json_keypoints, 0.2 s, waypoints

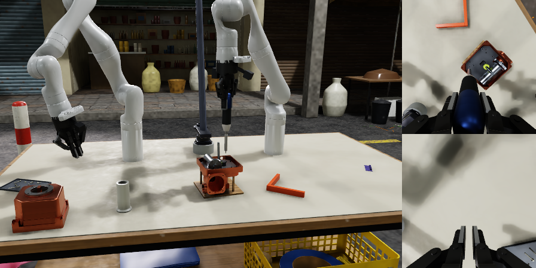R 327 -516 132, -11 24 -97, 67 -70 -25, 10. L 382 20 304, 1 2 -100, 77 -64 0, 32. Camera 1592 -265 513, -96 15 -25, 16 99 0
{"right": {"points": [340.1, -545.0, 247.4, 317.5, -506.0, 135.1, 337.5, -526.7, 127.9]}, "left": {"points": [381.4, 18.1, 424.4, 402.1, 3.2, 304.4, 362.3, 36.7, 304.6]}}

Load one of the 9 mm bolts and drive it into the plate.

{"right": {"points": [332.6, -584.4, 229.7, 308.9, -552.9, 115.4, 325.6, -576.1, 109.3]}, "left": {"points": [380.6, 18.7, 416.4, 389.7, 13.8, 296.4, 374.0, 26.9, 296.4]}}
